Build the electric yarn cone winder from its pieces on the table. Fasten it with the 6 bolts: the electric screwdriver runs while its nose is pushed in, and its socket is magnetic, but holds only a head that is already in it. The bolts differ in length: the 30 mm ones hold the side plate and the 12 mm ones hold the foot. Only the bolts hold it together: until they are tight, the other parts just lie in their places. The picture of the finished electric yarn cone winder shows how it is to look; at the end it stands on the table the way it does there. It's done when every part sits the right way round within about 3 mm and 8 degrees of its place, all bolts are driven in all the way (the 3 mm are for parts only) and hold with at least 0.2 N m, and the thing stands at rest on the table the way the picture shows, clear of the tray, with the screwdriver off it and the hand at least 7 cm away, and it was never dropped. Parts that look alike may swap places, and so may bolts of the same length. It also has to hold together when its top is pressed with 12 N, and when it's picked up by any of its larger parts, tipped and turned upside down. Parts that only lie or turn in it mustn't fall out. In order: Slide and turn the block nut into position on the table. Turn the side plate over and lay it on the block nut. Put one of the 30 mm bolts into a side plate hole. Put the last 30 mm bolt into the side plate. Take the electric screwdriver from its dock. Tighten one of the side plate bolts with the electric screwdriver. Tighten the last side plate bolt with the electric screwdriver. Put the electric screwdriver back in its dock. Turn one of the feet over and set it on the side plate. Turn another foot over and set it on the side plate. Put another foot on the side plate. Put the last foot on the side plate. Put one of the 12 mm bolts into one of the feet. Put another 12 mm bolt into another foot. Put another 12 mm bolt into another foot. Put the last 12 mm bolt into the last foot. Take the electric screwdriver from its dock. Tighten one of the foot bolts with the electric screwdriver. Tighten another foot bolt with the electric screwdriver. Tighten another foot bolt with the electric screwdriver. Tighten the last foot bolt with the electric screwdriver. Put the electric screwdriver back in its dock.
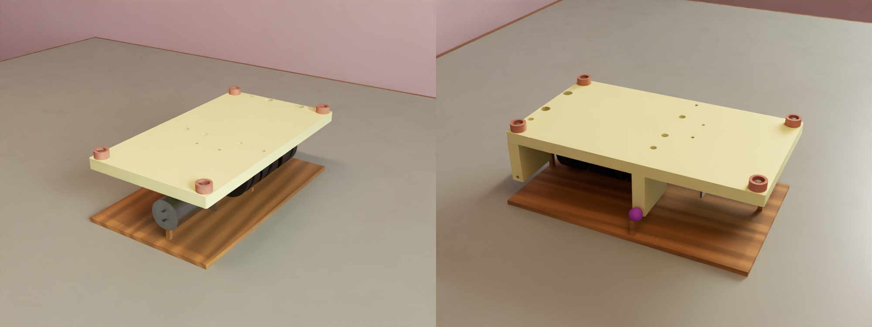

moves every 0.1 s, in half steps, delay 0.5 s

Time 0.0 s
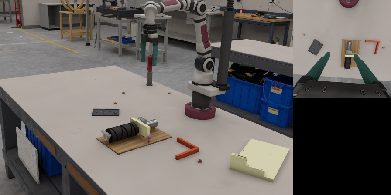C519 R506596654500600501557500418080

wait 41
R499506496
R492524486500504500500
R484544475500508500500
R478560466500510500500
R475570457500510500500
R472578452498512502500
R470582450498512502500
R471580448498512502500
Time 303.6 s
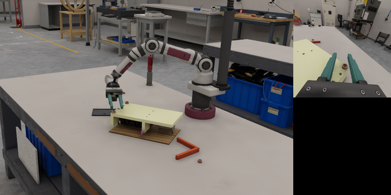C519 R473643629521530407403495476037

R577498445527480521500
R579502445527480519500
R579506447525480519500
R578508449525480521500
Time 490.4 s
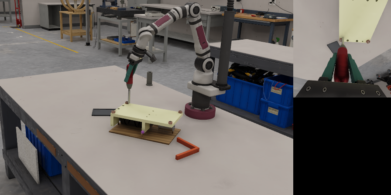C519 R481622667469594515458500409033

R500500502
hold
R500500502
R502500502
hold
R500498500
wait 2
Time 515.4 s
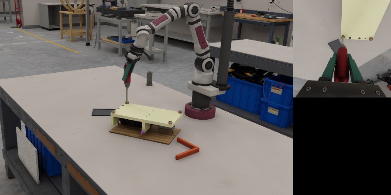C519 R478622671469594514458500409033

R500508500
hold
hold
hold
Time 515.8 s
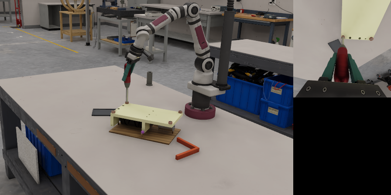C519 R478622671469594514458500409033

R500506500
R500508500
hold
hold
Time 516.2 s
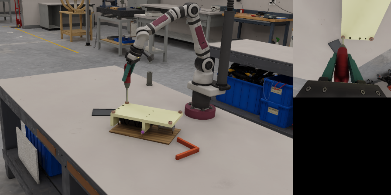C519 R478622671469594514458500409033

hold
hold
hold
hold
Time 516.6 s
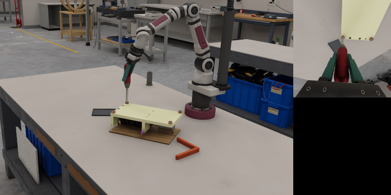C519 R478622671469594515458500409033

hold
hold
hold
R500506500
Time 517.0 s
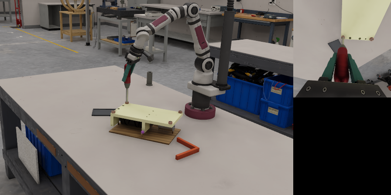C519 R478622671469594514458500409033

hold
R500508500
hold
R500506500
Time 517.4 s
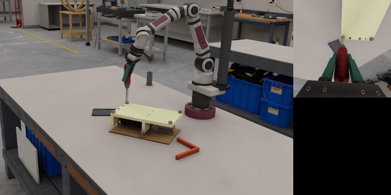C519 R478623671469594514458500409033

hold
R500506500
hold
R500508500
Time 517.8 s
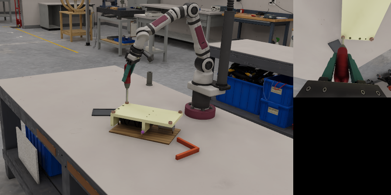C519 R478623671469594515458500409033

hold
hold
hold
hold
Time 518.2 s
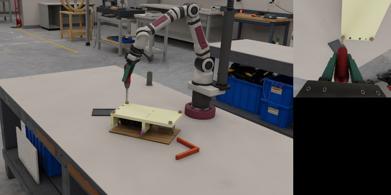C519 R478623671469594515458500409033

hold
R500508500
hold
hold
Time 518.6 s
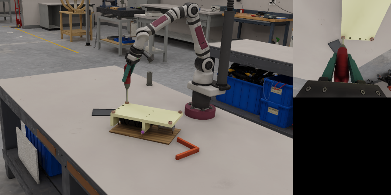C519 R478623671469594515458500409033

hold
hold
hold
R500508500
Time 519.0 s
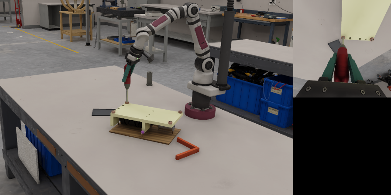C519 R478623671469594515458500409033

hold
hold
hold
hold
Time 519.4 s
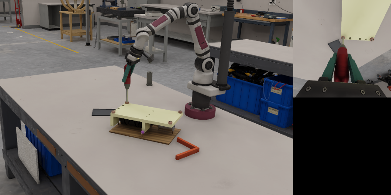C519 R478623671469594515458500409033

hold
hold
hold
hold
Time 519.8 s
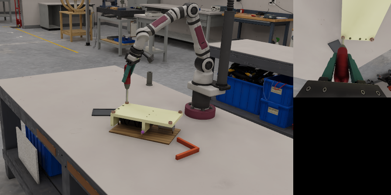C519 R478624671469594515458500409033

R500508500
hold
hold
hold
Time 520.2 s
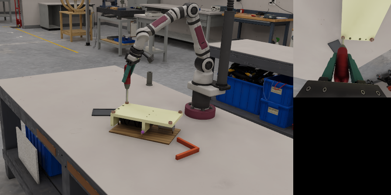C519 R478624671469594514459500409033

hold
hold
hold
hold
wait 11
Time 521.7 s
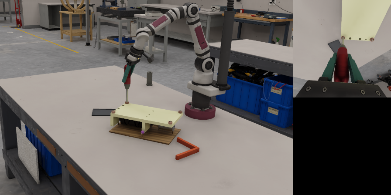C519 R478624671469594515458500409033

hold
hold
hold
hold
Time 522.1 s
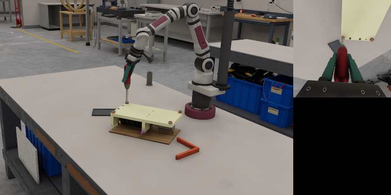C519 R478624671469594515458500409033

hold
hold
hold
hold
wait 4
